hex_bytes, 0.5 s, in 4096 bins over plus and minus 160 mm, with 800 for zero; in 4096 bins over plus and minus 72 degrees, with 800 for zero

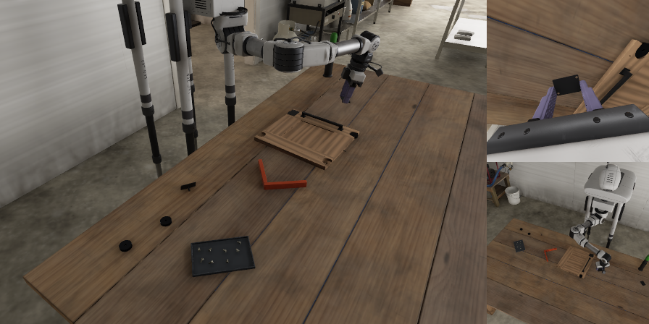R 412 590 1223, -20 98 0, -3 0 -100, 46. Base. Camera 672, 0 60 80, 100 0 0

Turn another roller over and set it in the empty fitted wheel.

81B9EF7DB76D8903E3A2C800800800
